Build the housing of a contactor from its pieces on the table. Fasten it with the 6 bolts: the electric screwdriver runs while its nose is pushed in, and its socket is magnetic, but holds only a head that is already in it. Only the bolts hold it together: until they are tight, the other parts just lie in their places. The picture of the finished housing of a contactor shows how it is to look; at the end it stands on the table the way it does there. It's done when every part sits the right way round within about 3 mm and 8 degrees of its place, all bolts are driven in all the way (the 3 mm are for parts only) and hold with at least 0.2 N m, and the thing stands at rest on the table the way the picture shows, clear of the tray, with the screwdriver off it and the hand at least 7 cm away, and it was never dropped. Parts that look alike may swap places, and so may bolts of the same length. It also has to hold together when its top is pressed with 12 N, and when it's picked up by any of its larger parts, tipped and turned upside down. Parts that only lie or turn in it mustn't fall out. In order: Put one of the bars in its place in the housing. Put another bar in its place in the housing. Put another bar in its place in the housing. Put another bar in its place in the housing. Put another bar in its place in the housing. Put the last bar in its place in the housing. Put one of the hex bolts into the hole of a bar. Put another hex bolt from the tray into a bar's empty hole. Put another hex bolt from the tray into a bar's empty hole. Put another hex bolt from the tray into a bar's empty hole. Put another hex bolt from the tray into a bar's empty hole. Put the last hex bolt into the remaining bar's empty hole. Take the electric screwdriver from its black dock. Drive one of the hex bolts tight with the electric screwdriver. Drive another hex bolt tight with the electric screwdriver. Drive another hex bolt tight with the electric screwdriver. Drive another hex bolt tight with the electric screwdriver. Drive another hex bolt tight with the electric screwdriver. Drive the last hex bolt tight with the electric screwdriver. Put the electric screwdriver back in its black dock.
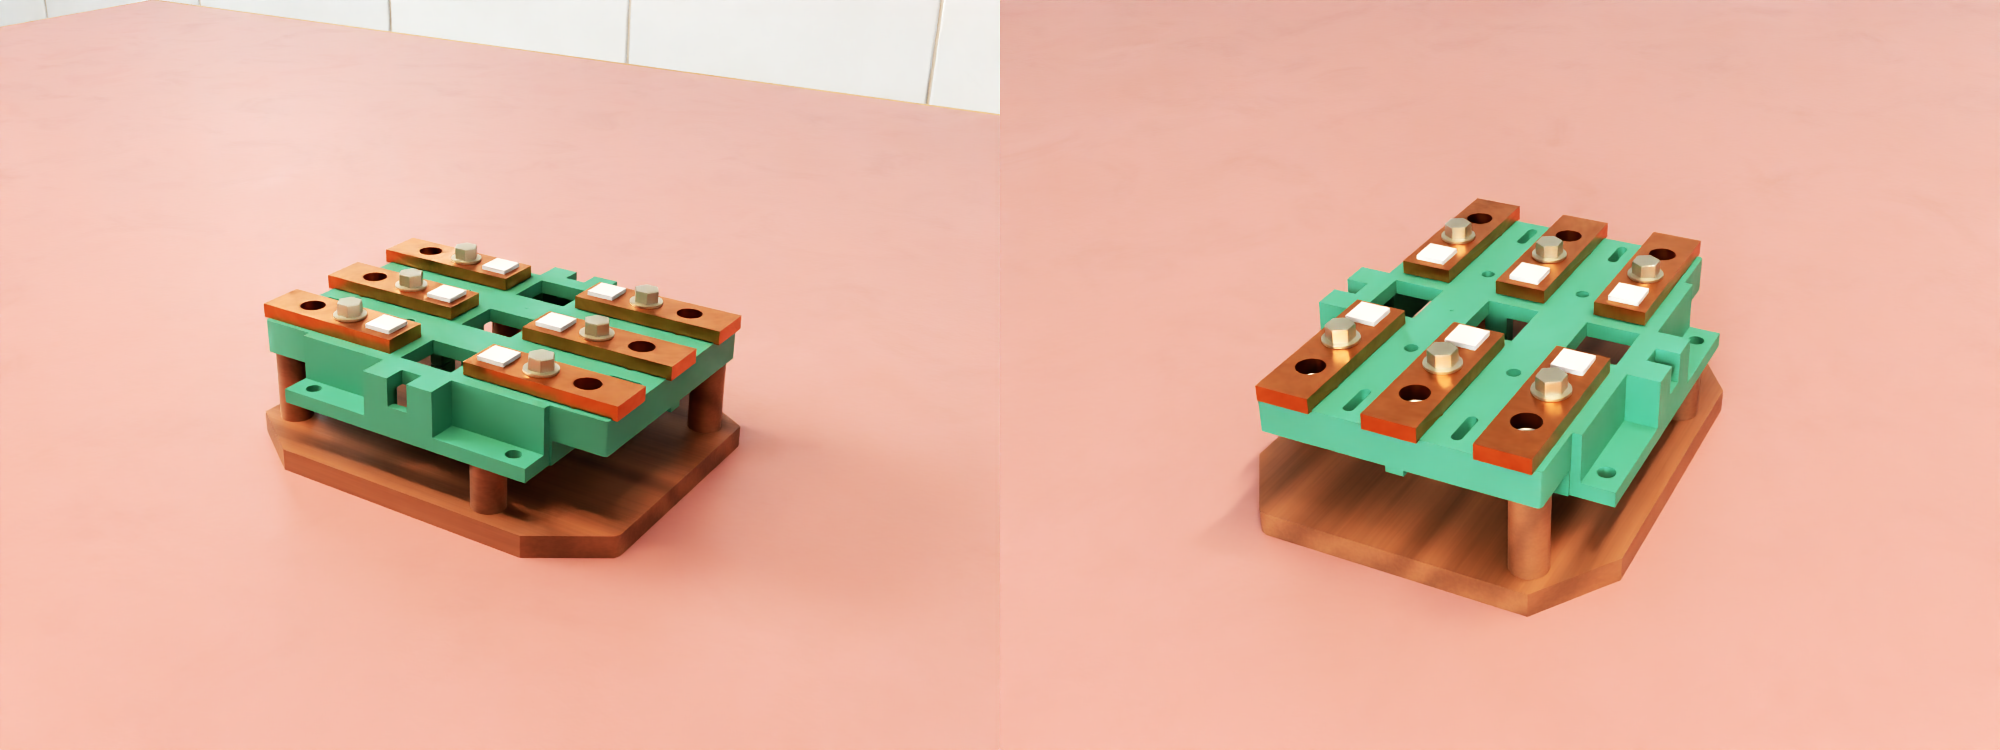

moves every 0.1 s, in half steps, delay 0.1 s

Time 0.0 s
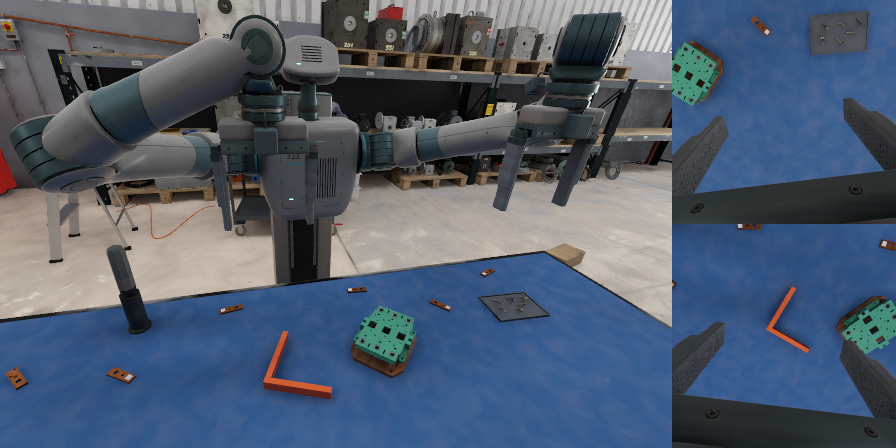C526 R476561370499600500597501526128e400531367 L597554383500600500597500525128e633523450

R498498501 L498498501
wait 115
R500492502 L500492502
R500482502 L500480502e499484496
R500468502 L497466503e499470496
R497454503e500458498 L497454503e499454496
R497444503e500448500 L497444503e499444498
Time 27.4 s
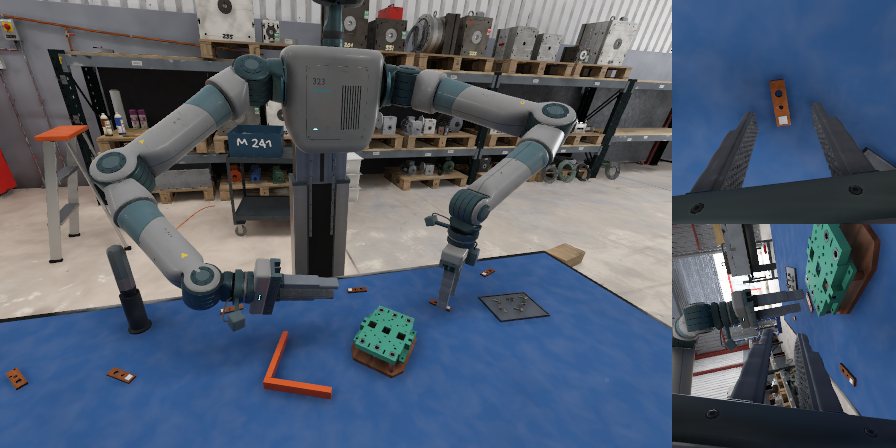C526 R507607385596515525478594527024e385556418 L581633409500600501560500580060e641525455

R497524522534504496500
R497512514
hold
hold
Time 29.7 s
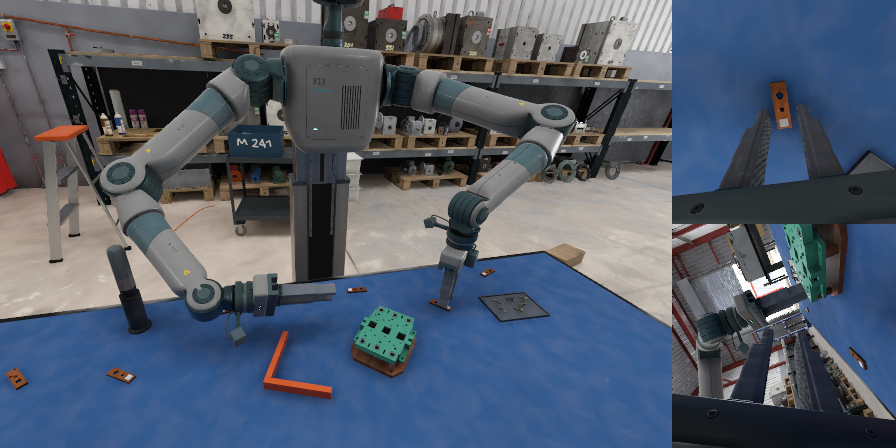C526 R506612388597508525481587546024e386562421 L580635409500600501560500580030e640526455

L498512500
L498512500
L500514500
L500514502
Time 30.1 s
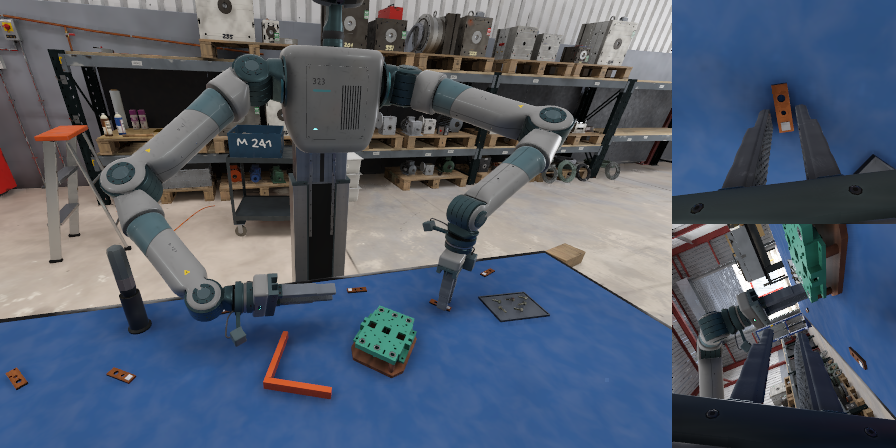C526 R506612388597508525481587546024e386562421 L580637409500600501560499580027e640527454

L500512502
L498508501
hold
L500498502
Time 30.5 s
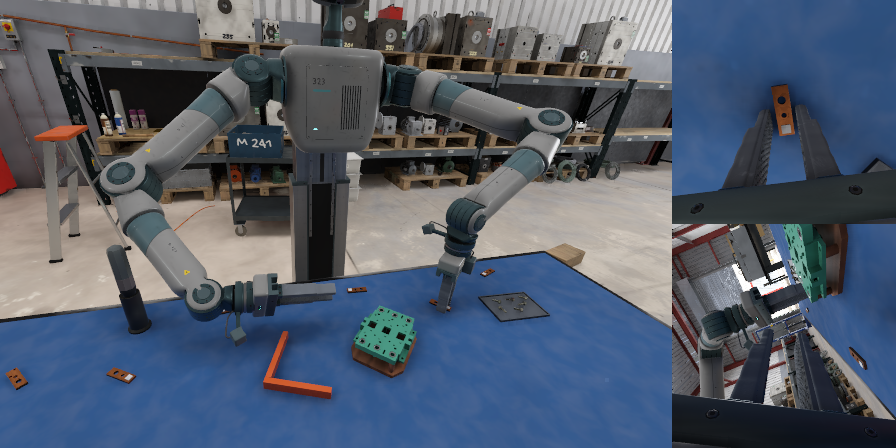C526 R506612388597508525481587546024e386562421 L580639409500600501560499580027e639529454

hold
hold
hold
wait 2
L500498502498500500482
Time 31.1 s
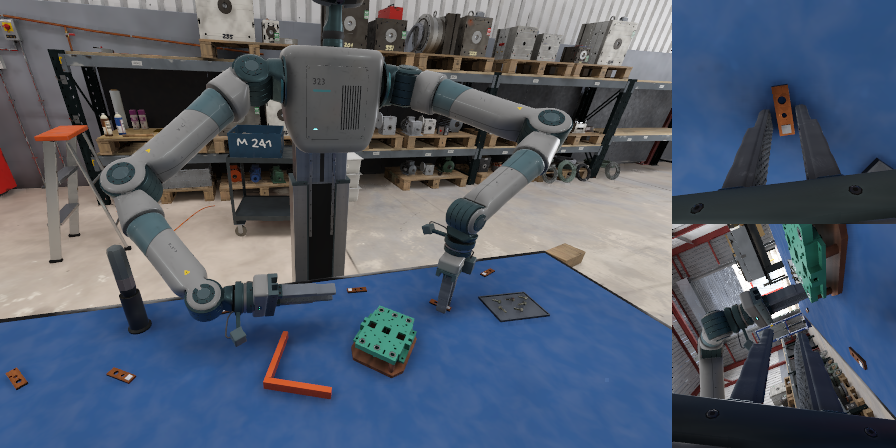C526 R506612388597508525481587546024e386562421 L580639409500600501560499580027e639529454

hold
hold
hold
hold
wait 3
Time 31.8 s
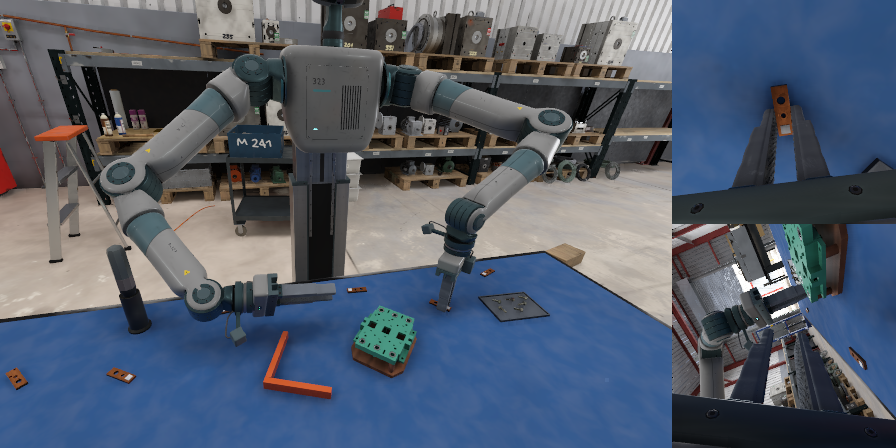C526 R506612388597508525481587546024e386562421 L580639409500600500560500580016e639529454

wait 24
L500494502
L500488502
L496472499500500502500
L491454496499500504500
L475436486498500508500
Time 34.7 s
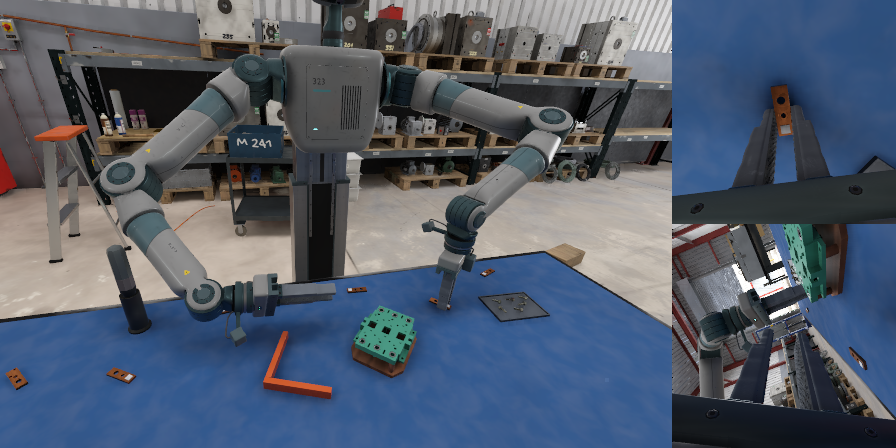C526 R506612388597508525481587546024e386562421 L579636409499600500560500580016e640528454

L452422476498500510500
L429416464497500512500
L406418454497500514500
L393426447496500516500e455478448
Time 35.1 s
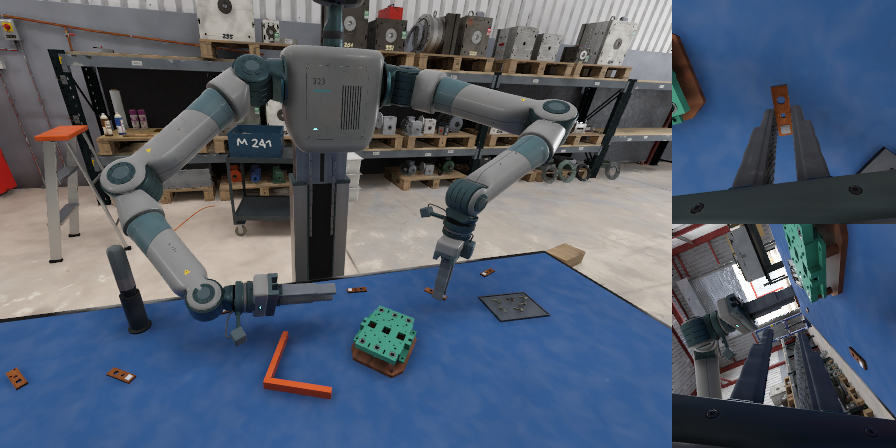C526 R506612388597508525481587546024e386562421 L572624404494600499559505580016e639523453

L385436439496500517500
L380442436496500517500
L378448435496500517500
L375452439494500517500
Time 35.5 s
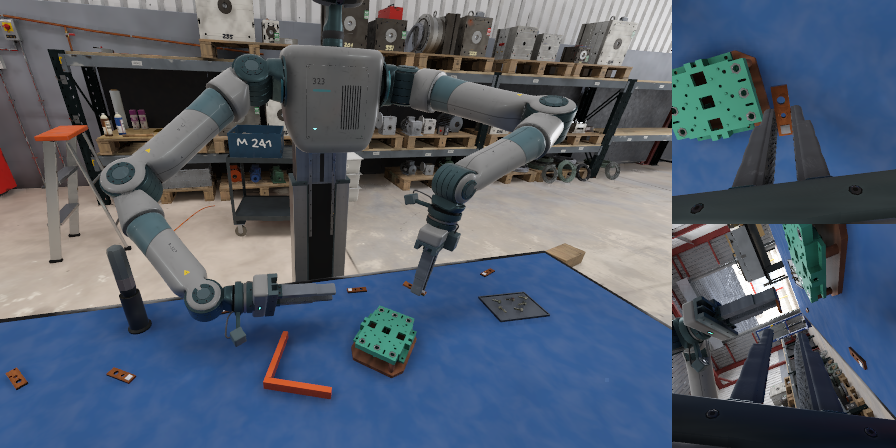C526 R506612388597508525481587546024e386562421 L553614394485599497559511580016e631520444

L375456440494500517500e427500443
L375458440494500517500
L376456437494500517500
L383456438494500517500
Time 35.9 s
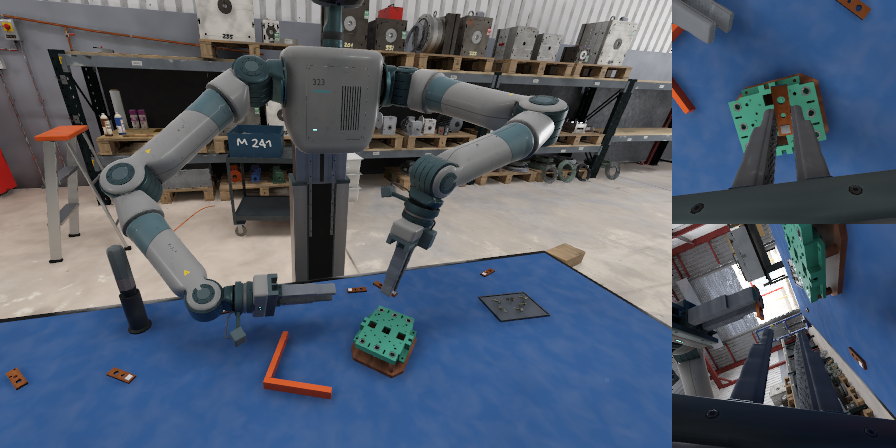C526 R506612388597508525481587546024e386563421 L533607384476597494557519580016e620520434

L393456443494500515500
L409460451495500513500
L425464461495500511500
L445474472
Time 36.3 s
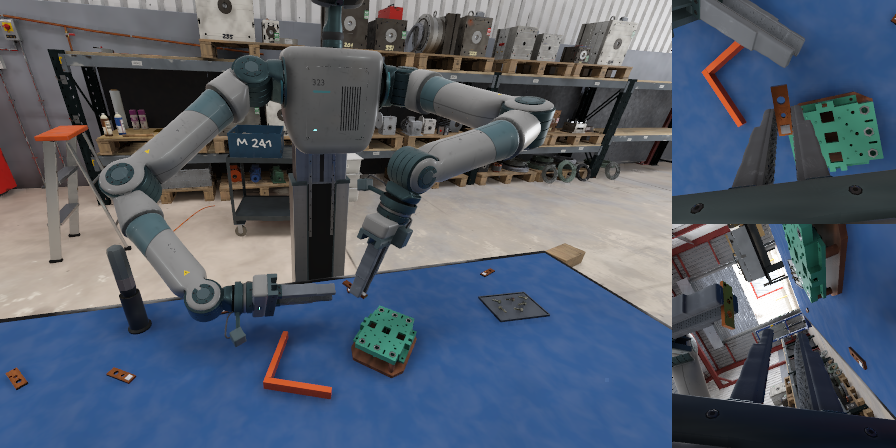C526 R506612388597508525481587546024e386563421 L516601375469595492556525579016e608520427

L463480483497500505500
L480488491
hold
L500496500500500502500
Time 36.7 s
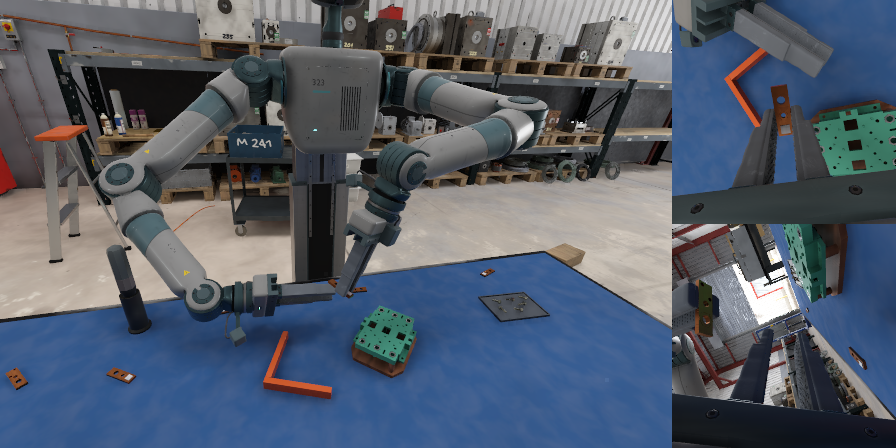C526 R506612388597508525481587546024e386563421 L509598372466594491555527579016e603520425

hold
hold
hold
hold
hold
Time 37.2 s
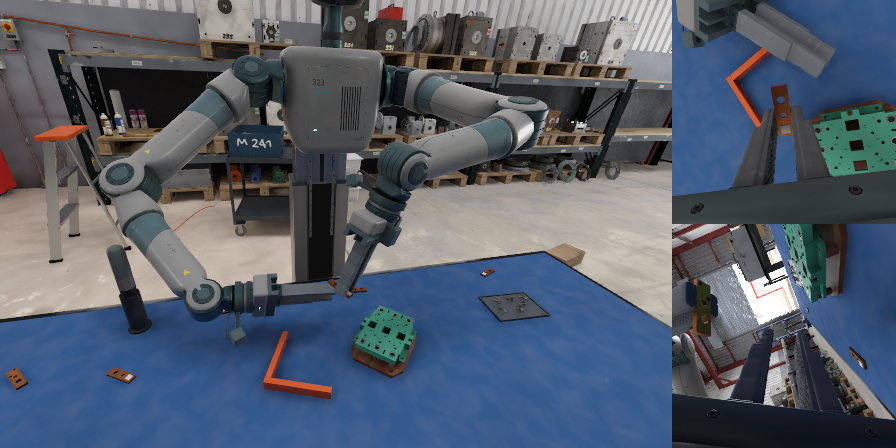C526 R506612388597508525481587546024e386563421 L509598371466593491555528579016e603520425

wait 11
L501498502500496500500
L506504501504488499500
L515510499509474496500
L525520498518456494500e489498495
L534528496522438493500
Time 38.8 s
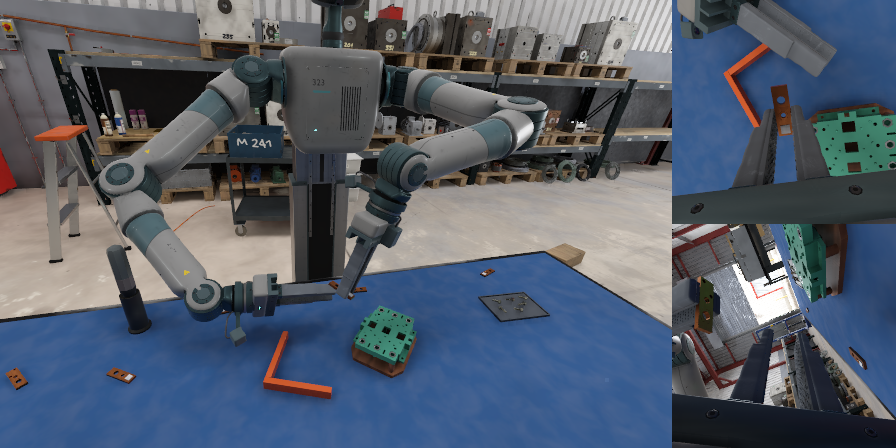C526 R506612388597508525481587546024e386563421 L511599371467594491548525584016e602520425

L540532495527424490500
L547532495528414488500
L548534495526410486500
L548536495524408485500
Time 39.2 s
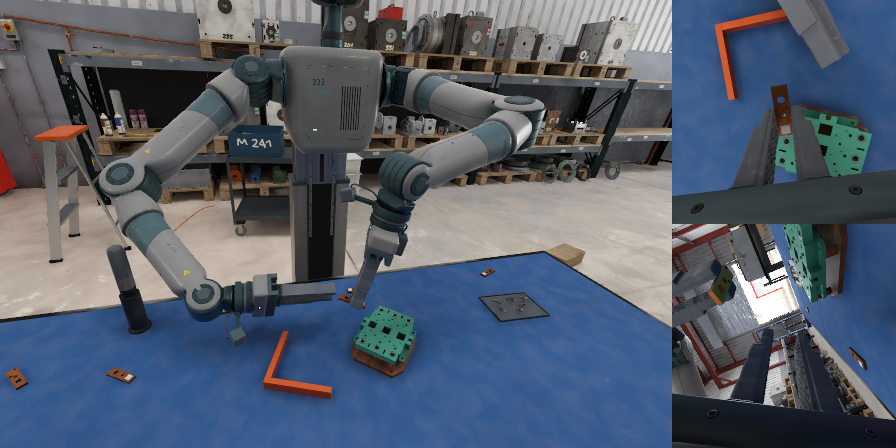C526 R506612388597508525481587546024e386562421 L517604370476597494510509599016e601520424

L548536497522406485500
L548538497520406484500
L546540497516406483500
L540542495514406483500
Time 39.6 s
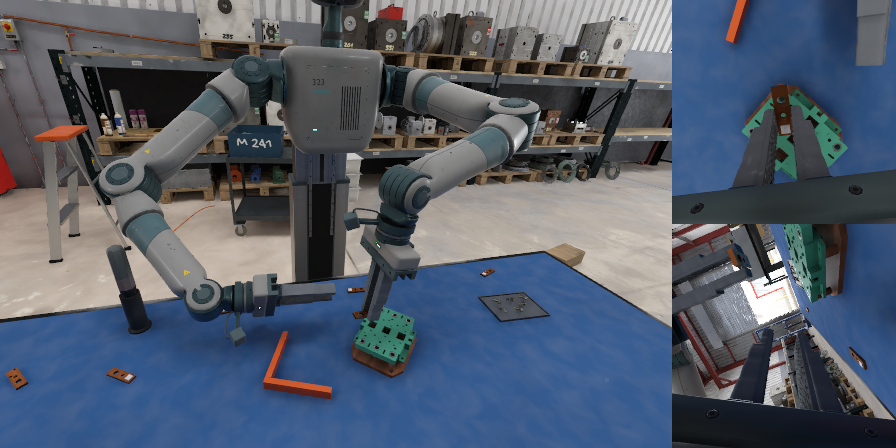C526 R506612388597508525481587546024e386562421 L524611368487599497459497591016e598521423

L533546498511410482500
L527548500508420483500
L518548502505438487500
L512544503502458490500
